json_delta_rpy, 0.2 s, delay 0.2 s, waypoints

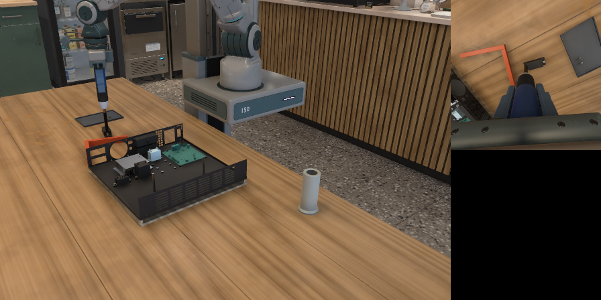R -68 -450 933, -1 0 -100, -92 38 0, 32. Base. Camera 1146 -868 1304, -72 54 -43, 59 81 0

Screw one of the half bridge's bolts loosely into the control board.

{"arm": {"position": {"x": 0.2, "y": -0.4, "z": -2.2}, "rotation": {"roll": 0.0, "pitch": 0.0, "yaw": 6.5}, "grip": 0.00}, "base": {"forward": 0.0, "left": -0.1, "turn_left": 0.0}}
